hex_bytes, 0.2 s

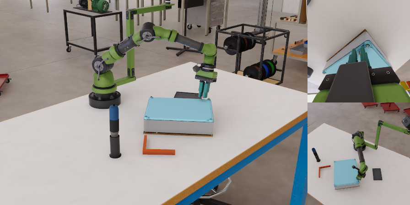R 244 702 1758, -14 98 -17, 81 1 -58, 14. Camera 803, 0 39 92, 100 0 0

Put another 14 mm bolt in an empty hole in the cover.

7DA8017F07F19E97FCD9A
